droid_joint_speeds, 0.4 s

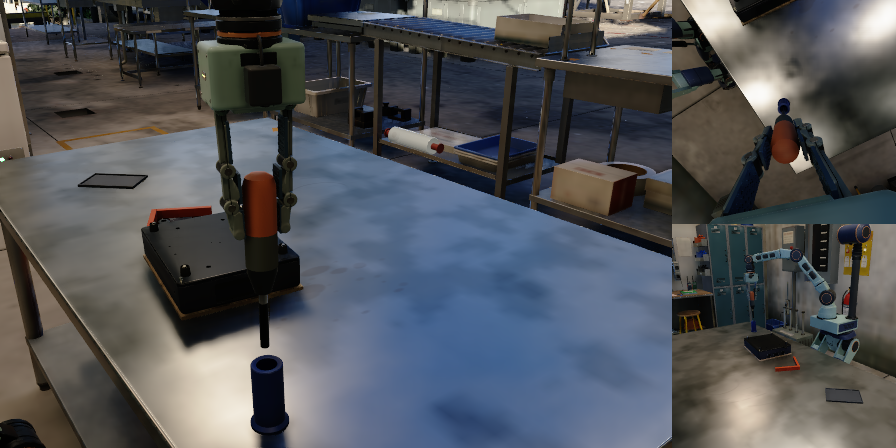R joints 57 34 11 65 -6 81 -122, 398 -447 277, -1 0 -100, 97 -25 0, 36. Torso joints 282. Base. Camera 85 -1018 532, 54 75 -38, 81 -59 -1

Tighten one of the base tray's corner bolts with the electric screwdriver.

[-0.01, -0.05, 0.01, 0.07, 0.00, -0.02, -0.01, 0.80, 0.000, 0.000, 0.000, 0.000]
